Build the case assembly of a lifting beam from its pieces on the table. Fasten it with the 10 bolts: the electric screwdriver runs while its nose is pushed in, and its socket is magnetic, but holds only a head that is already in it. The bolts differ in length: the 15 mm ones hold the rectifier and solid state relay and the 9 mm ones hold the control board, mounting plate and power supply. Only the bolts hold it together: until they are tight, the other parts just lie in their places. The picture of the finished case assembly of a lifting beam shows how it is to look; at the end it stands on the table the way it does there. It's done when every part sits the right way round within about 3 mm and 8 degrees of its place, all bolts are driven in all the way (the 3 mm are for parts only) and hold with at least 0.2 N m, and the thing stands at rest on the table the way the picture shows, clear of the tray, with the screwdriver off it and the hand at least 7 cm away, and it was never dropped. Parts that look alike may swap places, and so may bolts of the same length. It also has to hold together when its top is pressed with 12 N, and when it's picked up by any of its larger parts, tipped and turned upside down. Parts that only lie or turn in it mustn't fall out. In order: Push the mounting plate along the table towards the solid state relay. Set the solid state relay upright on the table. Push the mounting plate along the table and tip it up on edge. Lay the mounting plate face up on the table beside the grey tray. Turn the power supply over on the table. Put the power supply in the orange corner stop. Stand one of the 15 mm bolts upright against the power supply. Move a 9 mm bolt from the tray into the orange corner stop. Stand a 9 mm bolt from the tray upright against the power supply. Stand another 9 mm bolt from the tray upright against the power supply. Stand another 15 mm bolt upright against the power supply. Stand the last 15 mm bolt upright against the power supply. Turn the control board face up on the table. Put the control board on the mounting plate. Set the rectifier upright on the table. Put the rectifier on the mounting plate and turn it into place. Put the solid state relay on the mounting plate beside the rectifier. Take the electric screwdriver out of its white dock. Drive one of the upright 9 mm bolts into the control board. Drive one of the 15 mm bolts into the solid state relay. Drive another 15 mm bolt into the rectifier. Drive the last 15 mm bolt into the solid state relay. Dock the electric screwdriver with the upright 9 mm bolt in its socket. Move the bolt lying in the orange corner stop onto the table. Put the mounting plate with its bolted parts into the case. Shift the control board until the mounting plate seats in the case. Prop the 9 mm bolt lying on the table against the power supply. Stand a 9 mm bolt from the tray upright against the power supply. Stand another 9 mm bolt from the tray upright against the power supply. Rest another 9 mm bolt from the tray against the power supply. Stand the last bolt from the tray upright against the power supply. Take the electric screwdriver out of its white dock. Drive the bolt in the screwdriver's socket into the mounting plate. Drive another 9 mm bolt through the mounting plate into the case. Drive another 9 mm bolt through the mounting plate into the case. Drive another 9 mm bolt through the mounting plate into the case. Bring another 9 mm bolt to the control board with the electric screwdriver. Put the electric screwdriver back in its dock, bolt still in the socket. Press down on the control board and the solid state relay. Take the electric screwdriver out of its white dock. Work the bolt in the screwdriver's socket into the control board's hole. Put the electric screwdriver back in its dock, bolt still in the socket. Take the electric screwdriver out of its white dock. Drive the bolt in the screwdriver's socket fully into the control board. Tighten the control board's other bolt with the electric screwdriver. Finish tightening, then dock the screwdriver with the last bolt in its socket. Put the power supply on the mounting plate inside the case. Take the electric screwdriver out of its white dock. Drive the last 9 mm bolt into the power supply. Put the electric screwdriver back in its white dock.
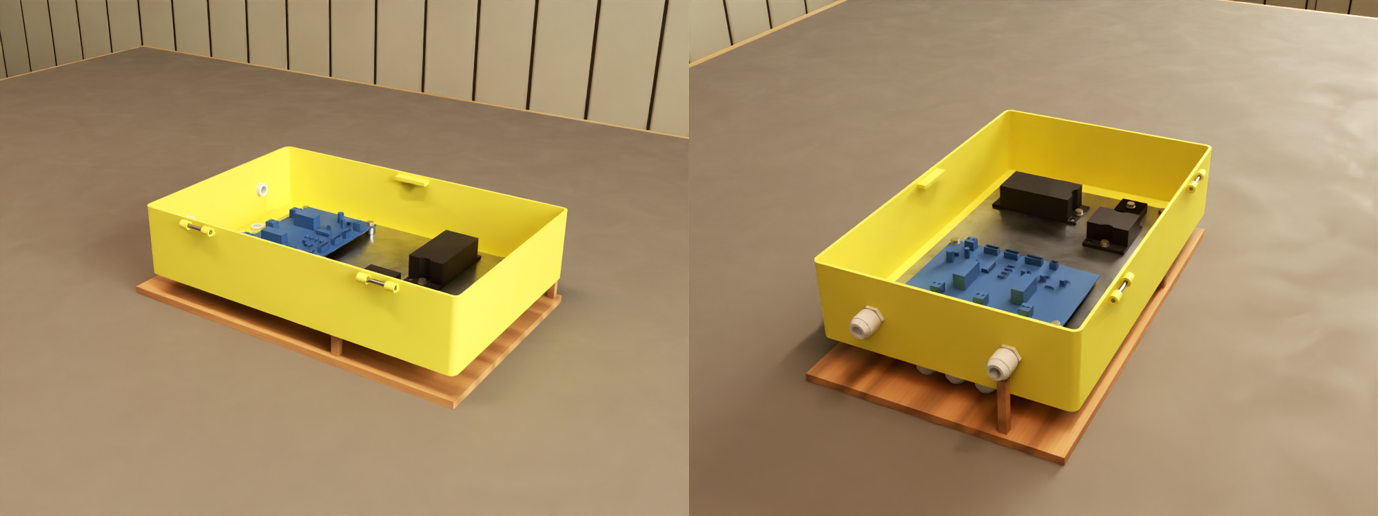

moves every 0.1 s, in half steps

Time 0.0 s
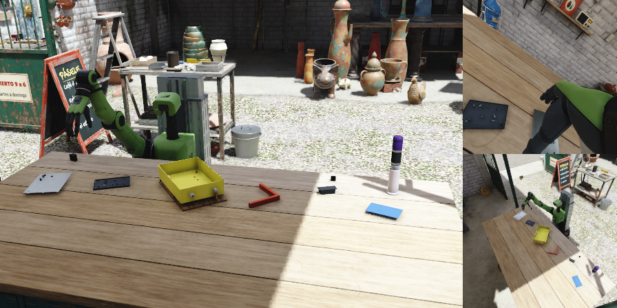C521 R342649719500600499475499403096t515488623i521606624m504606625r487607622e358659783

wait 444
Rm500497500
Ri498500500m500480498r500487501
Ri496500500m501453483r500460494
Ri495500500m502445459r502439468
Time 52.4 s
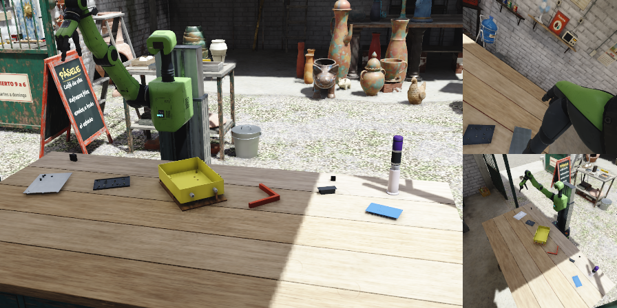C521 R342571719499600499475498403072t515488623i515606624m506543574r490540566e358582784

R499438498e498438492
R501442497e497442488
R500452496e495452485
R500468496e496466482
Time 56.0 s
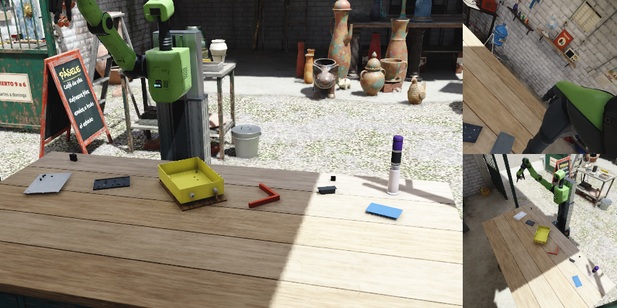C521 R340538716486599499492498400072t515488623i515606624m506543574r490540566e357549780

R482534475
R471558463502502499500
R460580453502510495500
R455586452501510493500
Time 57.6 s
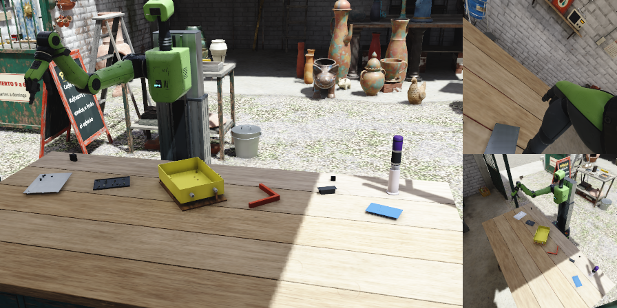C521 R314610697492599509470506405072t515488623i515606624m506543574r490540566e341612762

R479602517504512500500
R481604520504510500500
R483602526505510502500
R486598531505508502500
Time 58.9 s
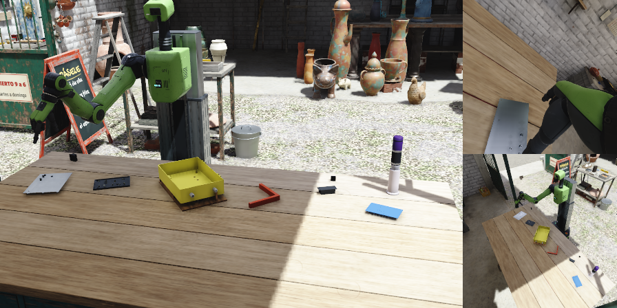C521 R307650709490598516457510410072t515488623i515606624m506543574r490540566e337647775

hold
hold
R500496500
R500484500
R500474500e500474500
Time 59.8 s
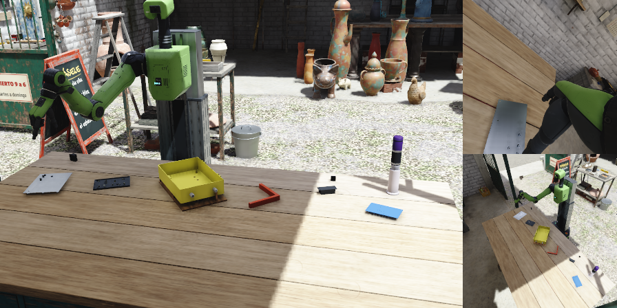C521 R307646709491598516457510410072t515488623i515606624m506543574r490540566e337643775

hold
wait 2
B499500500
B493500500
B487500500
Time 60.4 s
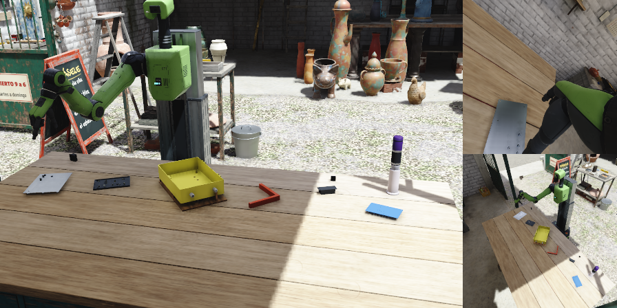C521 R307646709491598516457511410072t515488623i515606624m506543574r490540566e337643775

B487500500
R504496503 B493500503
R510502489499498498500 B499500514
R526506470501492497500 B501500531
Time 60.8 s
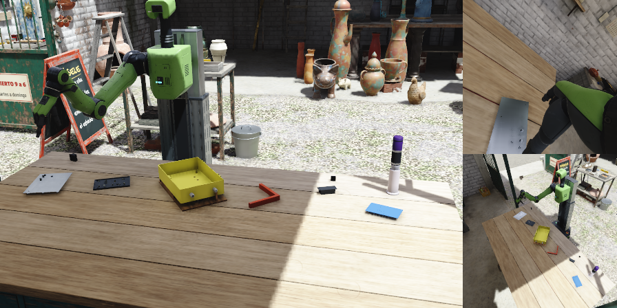C521 R310646711491598515459510409072t515488623i515605624m506543574r490540566e340643777

R549502459498486496500 B500500548
R564498457497484495500 B500500560
R564498463497484495500 B500500568
R553500471498486496500 B500500572
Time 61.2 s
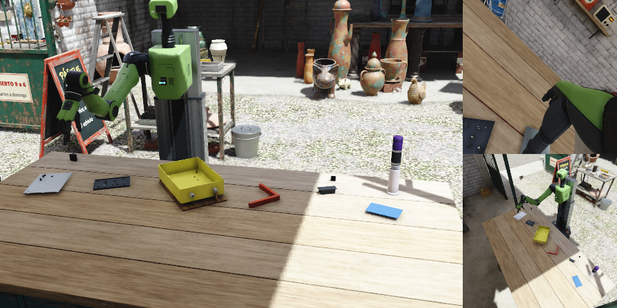C521 R346646688491599512484510402072t515488623i515606624m506543574r490540566e359641761

R535502481 B500500571
R515500495 B500500565
R492498506500502500500 B500500554
R464498513499508503500 B500500540
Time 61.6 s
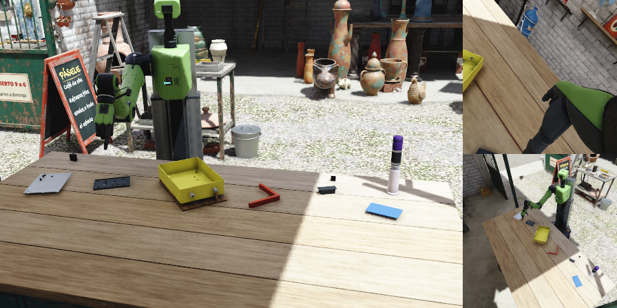C521 R382646676489599510506510401072t515488623i515606624m506543574r490540566e379640751

R441500517500512504500 B500500523
R427500519500516504500
R425498520500518504500
R441498517500514504500
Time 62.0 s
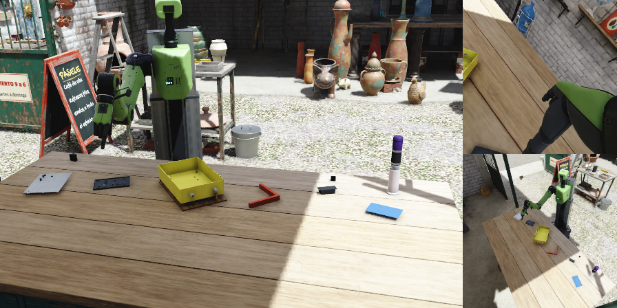C521 R375646677486599510499510400072t515488623i515606624m506543574r490540566e375642751

R466500512502508504500
R485500505
hold
hold
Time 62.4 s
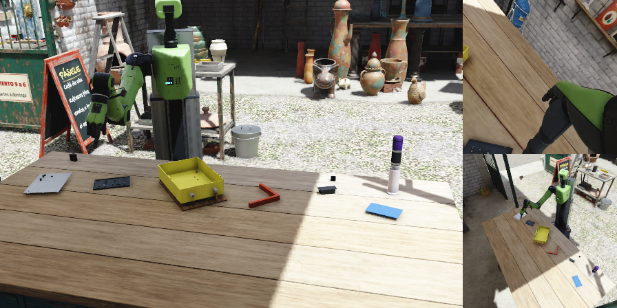C521 R370646679485598511495511401072t515488623i515606624m506543574r490540566e372643751

hold
hold
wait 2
R500498500
R500492500
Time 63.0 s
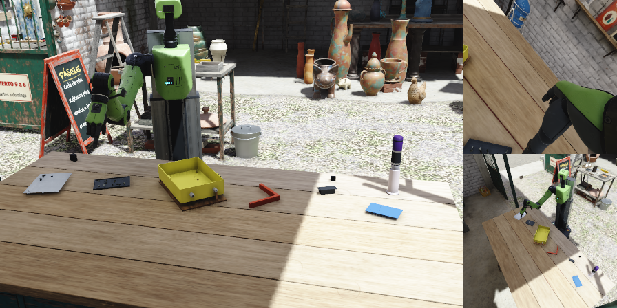C521 R370646679485598511495511401072t515488623i515606624m506543574r490540566e372643751

R500486500
hold
hold
hold
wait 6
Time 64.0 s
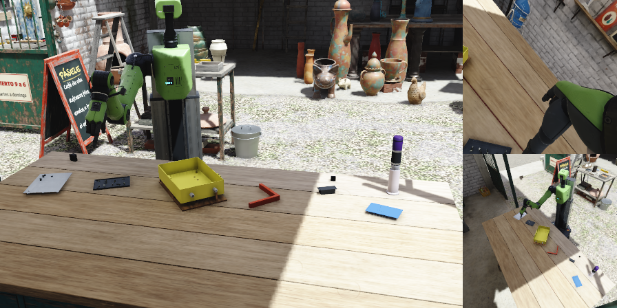C521 R370644679485598511495511401072t515488623i515606624m506543574r490540566e372642751

R495500498500502500500t500505501i500496501
R478504491499510498500
R457508483498520496500t500506501i500495501
R436516477497526495500t500507501i500492501
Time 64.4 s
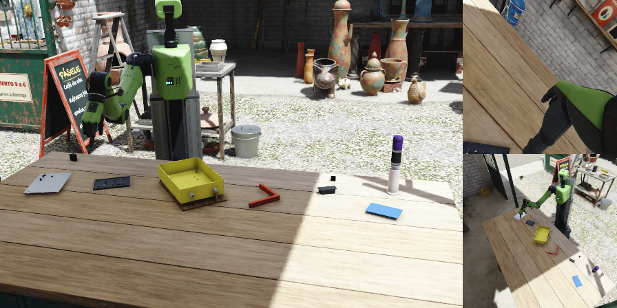C521 R366645677487598512489510401064t515493624i516601625m506543574r490540566e370641751

R421522478496532495500t500506500
R410528478496534495500t500505500i500495500
R404532484494536496500t500504500i500496500
R400534490494538496500t500505500i500496500
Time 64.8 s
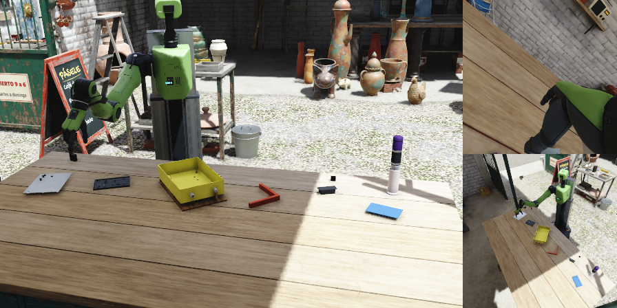C521 R349650672494599512466509406053t515500624i516593626m506543574r490540566e361638751

R400540499492538497500t500505500i500496500
R400544503493536499500t500504500i500496500
R404550508491536500500t499504500i499496500
R407554513491534500500t499504500i499496500
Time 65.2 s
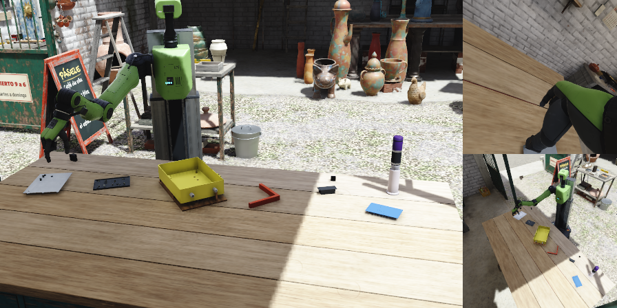C521 R328659672498600508442505418045t515505624i515588626m506543574r490540566e352639755

R413560517491534500500t500504500i500496500
R419566521491530500500t500504500i500496500
R431572522492526502500t500504500i500496500
R443574520494520501500t500504500i500496500
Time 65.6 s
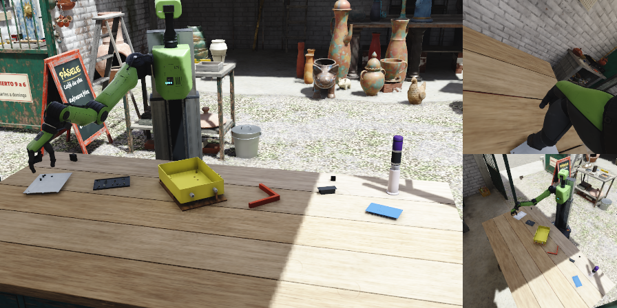C521 R312673675500600502426501433038t515510624i515583626m506543574r490540566e345643761

R457572516496514500500t500504500i500495500
R472564511498508501500t500503500i500495500
R486554507498504501500t500503500i500495500
R493540503t500504500i500494500
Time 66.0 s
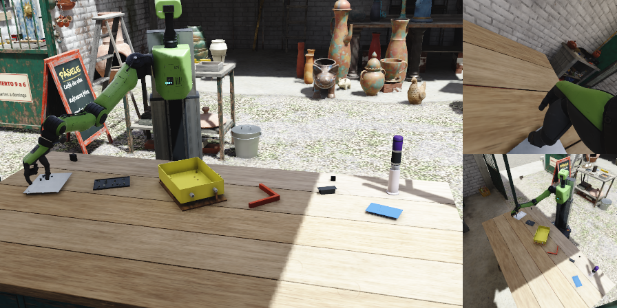C521 R305687677500600500421500438031t515514624i515577626m506543574r490540566e343646764

R498530501t500504500i500494500
R500522500498498501500t500504500i500494500
R500516500t500504500i500494500
R500508500t500504500i500494500
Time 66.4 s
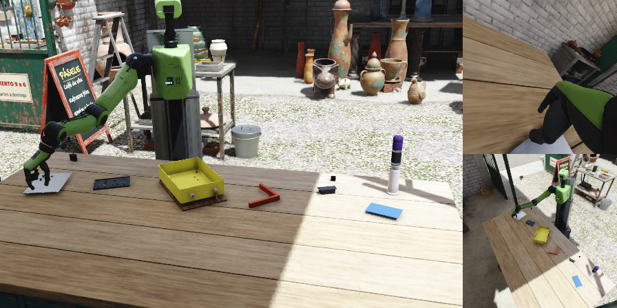C521 R304692677499600499422499438023t515519624i515570626m506543574r490540566e343647765

Rt500505500i500494500
Rt500505500i500494500
Rt500505500i500494500
Rt500505500i500493500
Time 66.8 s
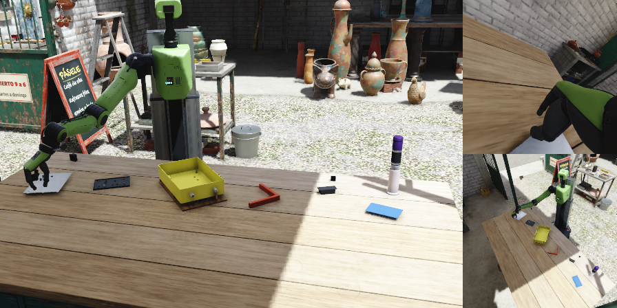C521 R304692677499600499422499438013t515524625i515563626m506543574r490540566e343647765

Rt500505500i501493500
Rt500505500
Rt500505500
Rt500505500
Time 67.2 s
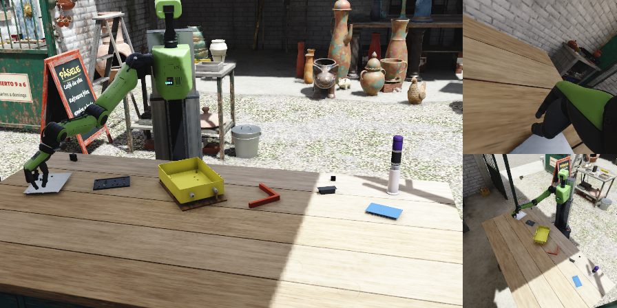C521 R304692677499600499422499438004t515530625i516556626m506543574r490540566e343647765

Rt500506500
Rt500506500
Rt500504499i500496499r500500499
Rt500502500i500500499
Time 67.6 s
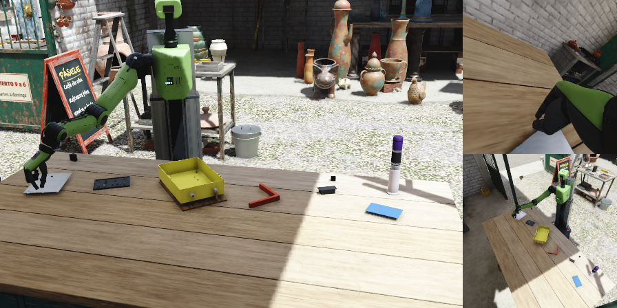C521 R304692677499600499422499438000t515537624i516554625m506543574r490540566e343647765

Ri500501500
hold
hold
hold
Rr500500501
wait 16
R498508501
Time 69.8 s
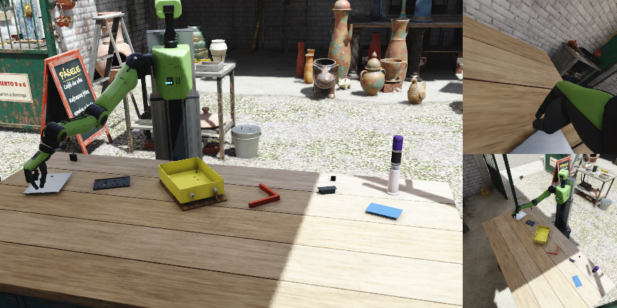C521 R304692677499600499422499438000t515538625i516556626m506543574r490540566e343647765

R496516500
R493524499500498500500
R495526498
R496526500500498500500
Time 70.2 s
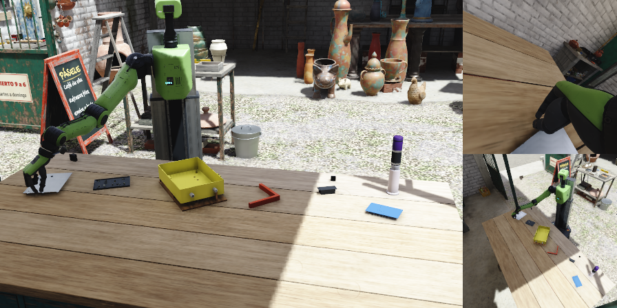C521 R303697677500600499422499437000t515538625i516556626m506543574r490540566e344647764

R498522501500498500500
R500516500
R500512500
R500508500500498500500
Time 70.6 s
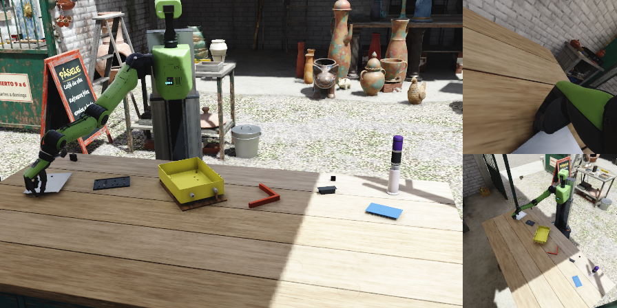C521 R303701677500600499423500436000t515538625i516556626m506543574r490540566e344647764

R500506500
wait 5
Ri499500500
hold
R498502505500502500500
R498502510500504500500t500501499
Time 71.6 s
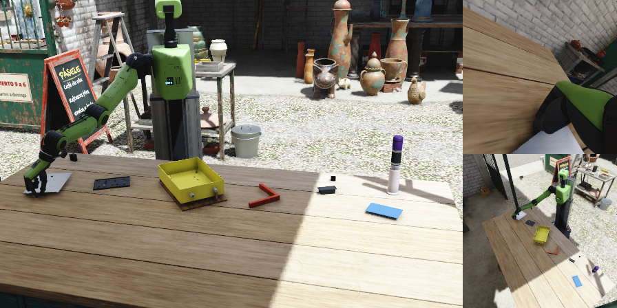C521 R303701677500600499423499436000t515538625i516556626m506543574r490540566e344647764

R499502516500506500500
R500502520500508500500
R499502525500512500500t500499500
R499502531502514499500
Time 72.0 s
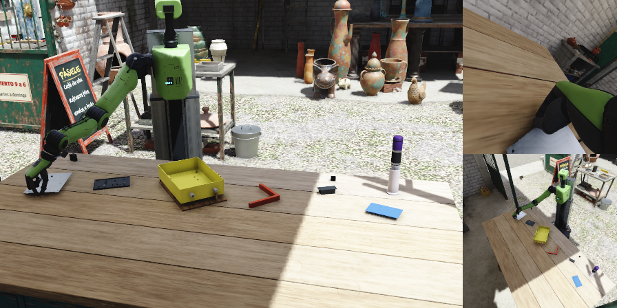C521 R303701680499600499419499441000t518541623i516556626m506543574r490540566e343651768

R498502538502516499500t496496502
R498502543502516499500t494495502
R498502543500518500500t493494502i500500499
R498502543502518499500t492493502
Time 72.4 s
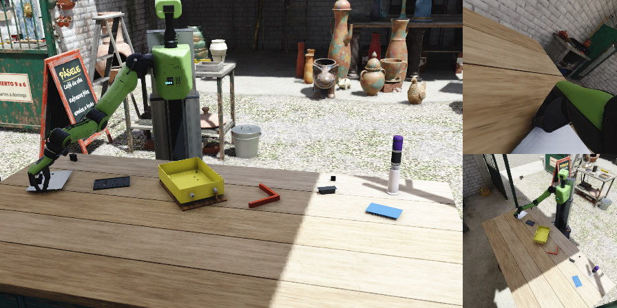C521 R303701688499600499413499450000t519541624i516556626m506543574r490540566e340656774

R497502541502518499500t491493501
R499502540502518499500t491493501i500501501
R499502540500516500500t491493501
R498502538500516500500t492495500
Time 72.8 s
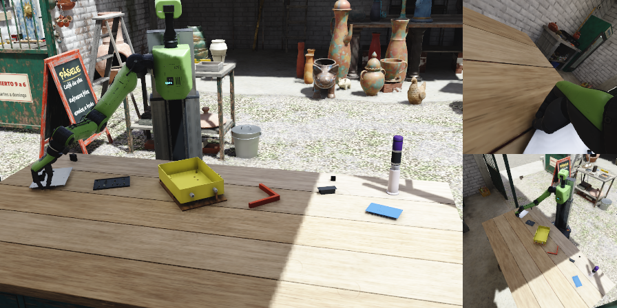C521 R302701695499600499408499462000t517537625i516556626m506543574r490540566e337659780

R498502538502518499500t492495500
R499502536502518499500t492497500
R498502534502518499500
R498502534502518499500t493498500
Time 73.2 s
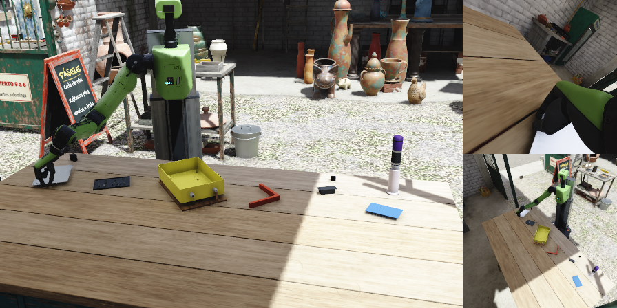C521 R302701702499600499404499473000t515536625i516556626m506543574r490540566e335660783

R498502534502518499500
R498502532503516501500t493499499
R497502530503516501500
R498502529500518500500t494500499
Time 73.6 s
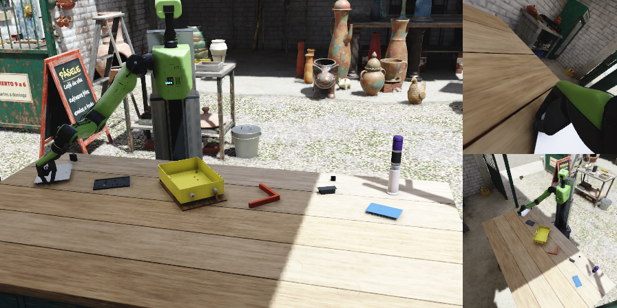C521 R302701708499600499401499485000t513535625i516556626m506543574r490540566e334661786

R499502527500518500500t496501499
R499502525502518499500
R499502525502516499500t498502500
R499502525502516499500
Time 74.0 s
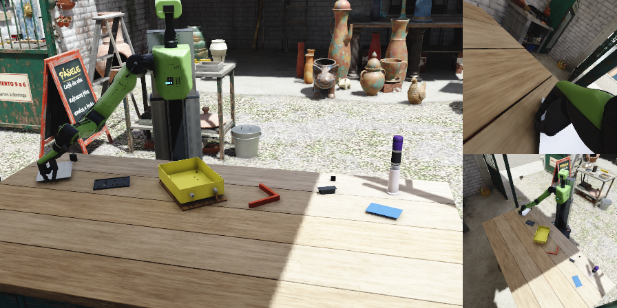C521 R301701712499600499400499498000t511536624i517555626m506543574r490540566e333661788

R499502525502518499500t499502500
R500502522500518500500t500502500i499501500
R499502521500518500500t501501500
R499502521502516499500
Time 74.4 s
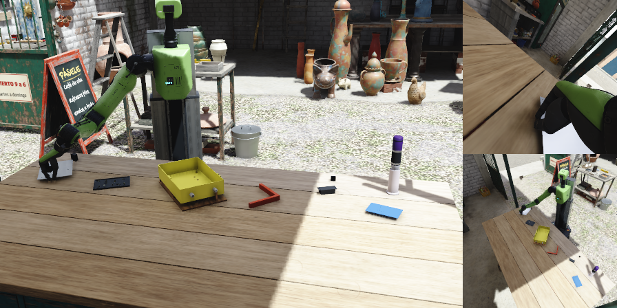C521 R301701716499600499400499510000t513538625i516555625m506543574r490540566e333662789

R499502516502514499500t501500499
R500502513500510500500i499502500
R499502512500508500500t501500500
R499502512502508499500i499504501
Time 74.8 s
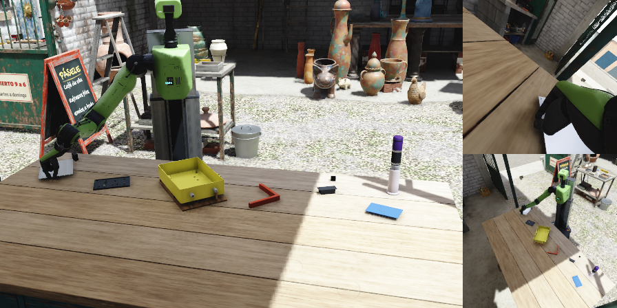C521 R301701718499600499402499517000t514538624i517553624m506543574r490540566e333662789

hold
Ri498505502
Rt500499500i498505501
Ri498506501
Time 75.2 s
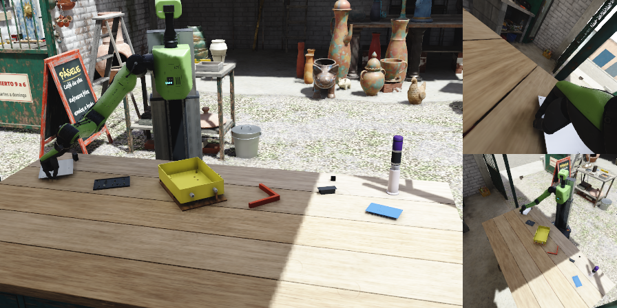C521 R301701719500600500402500520000t515538624i516554625m506543574r490540566e333662789

hold
Ri498506502
R499500503
R498498501
R499494498
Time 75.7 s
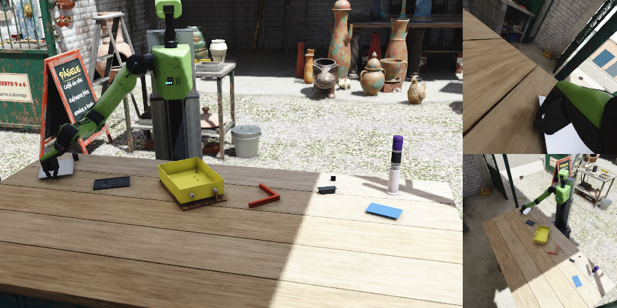C521 R301701719500600500402500520000t515538624i516556626m506543574r490540566e333662789

R500488496500498500500
R499482494
R500474496498502501500
R501468497498506501500i500499499
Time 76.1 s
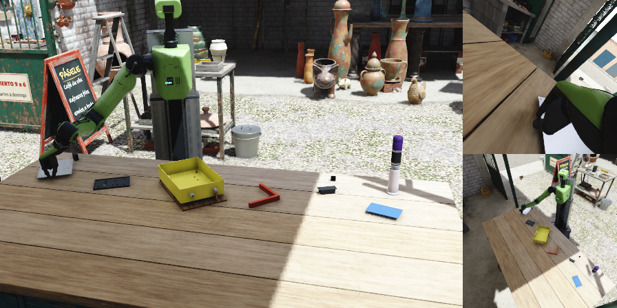C521 R301698718500600500402500520000t515538624i515560627m506543574r490540566e332660788

R500464500500506500500i500497499
R500470500500506500500i501497499
R500484500i500497499
R500496500500500500500
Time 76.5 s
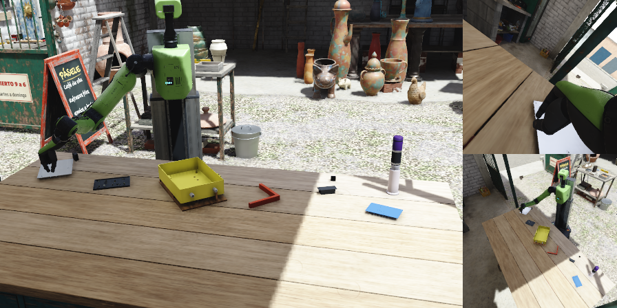C521 R301692718499600499403500523000t515537624i516557626m506543574r490540566e332659786

Ri500499500
hold
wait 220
R500496500
R500486500e500486500
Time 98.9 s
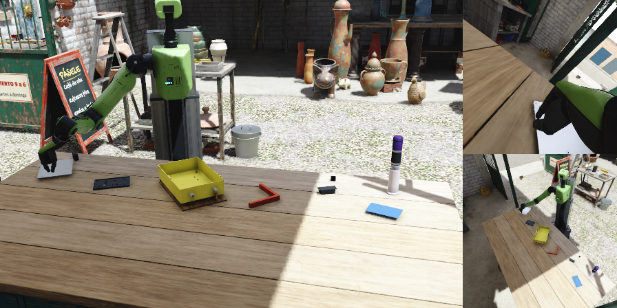C521 R301692718499600500403499523000t515537624i516556626m506543574r490540566e331659786

R500468500e500468500
R500454500e502452499
R503446501e500444500
R501444502e500442500
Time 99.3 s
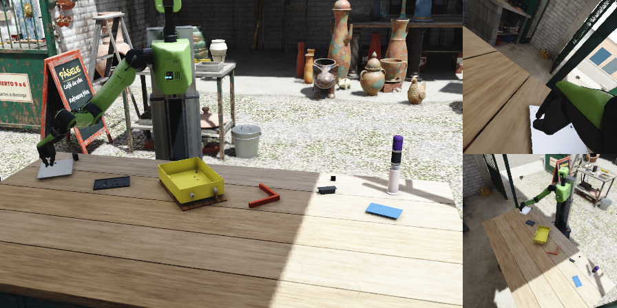C521 R301683718499600500403500523000t515537624i516556626m506543574r490540566e331650786

R500446500e501442502
R500458500e503450501
R501474502
R501492502
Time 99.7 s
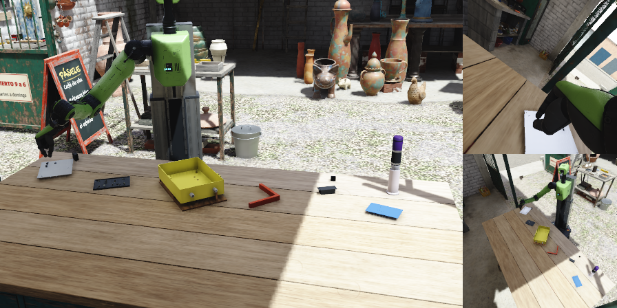C521 R301675718499600500403499523000t515537624i516556626m506543574r490540566e331641786

hold
hold
hold
hold
hold
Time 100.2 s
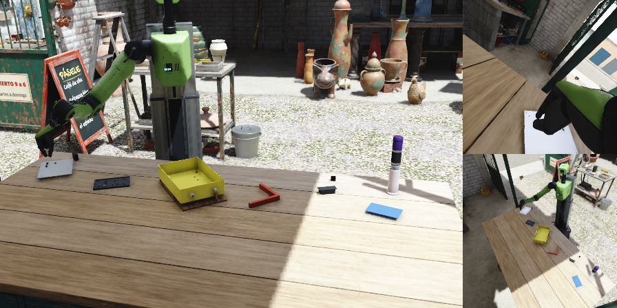C521 R301675718499600500403499523000t515537624i516556626m506543574r490540566e331642786

hold
R500502500500496500500t500492500i499509500
R497508499501488502500t500483500i499517500
R494510501504480505500i499516500
R492506502505472506500
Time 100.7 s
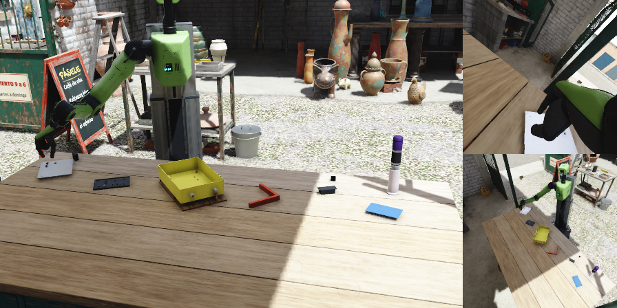C521 R300676718498600501401498515018t515524624i515570626m506543574r490540566e331642787

R492502502506468508500
R494500501505466511500
R497500499507464510500
R498502501507464510500
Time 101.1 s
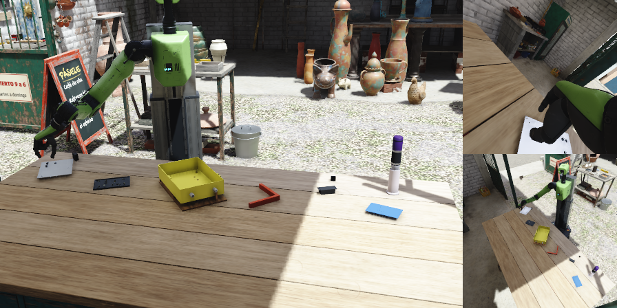C521 R299676719491599504401491491023t515520624i515573626m506543574r490540566e328643793

R500502500508464512500
R502504499508464512500
R504502500510464511500
R504502500510466511500
